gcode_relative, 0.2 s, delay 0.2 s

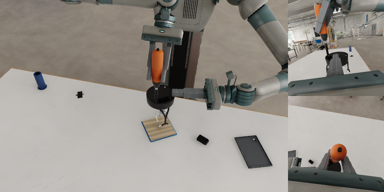R 626 -7 1093, 57 0 -82, 0 -100 0, 36. L 557 55 978, 17 -98 -3, -98 -17 0, 0. Base. Camera 1274 125 1626, -71 -19 -68, -26 97 -1

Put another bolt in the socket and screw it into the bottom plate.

T1 G91 G1 X0.3 Y0.0 Z-3.2 A0.0 B0.0 C0.0 S26.5
